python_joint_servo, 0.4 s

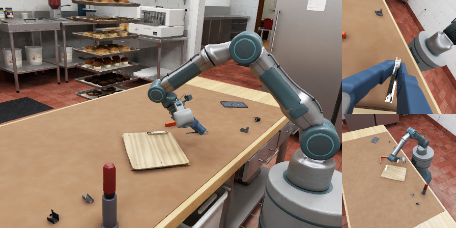R joints -17 40 89 -14 98 -37, 465 65 87, -61 -45 -65, -74 61 28, 12. Torso joints 6. Base. Camera -97 1115 609, 53 -77 -36, -81 -59 7
arm.servo_j([-0.296, 0.702, 1.552, -0.250, 1.704, -0.638])
arm.gripper.move(0.012)
torso.move(0.006)
base.move(0.000, 0.000, 0.000)

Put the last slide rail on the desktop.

arm.servo_j([-0.296, 0.701, 1.554, -0.250, 1.703, -0.638])
arm.gripper.move(0.008)
base.move(0.000, 0.110, 0.000)
